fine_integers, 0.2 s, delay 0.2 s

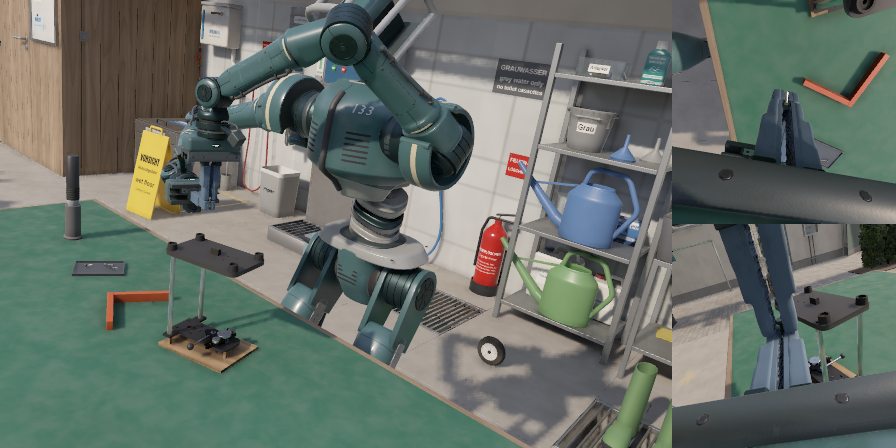R 359 -127 994, 26 97 0, 97 -26 0, 2. L 359 -126 1018, 0 1 -100, 97 -26 0, 6. Base. Camera 1056 824 1348, -73 -62 -30, -67 73 13
35908,-12704,99449,-13988,-10784,-13962,243,35929,-12618,101785,-24875,-19111,-99,603,0,0,0

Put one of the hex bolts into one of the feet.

35672,-13314,99467,-14100,-10879,-13890,1243,35940,-12615,101787,-24875,-19113,-108,0,-11,19,0
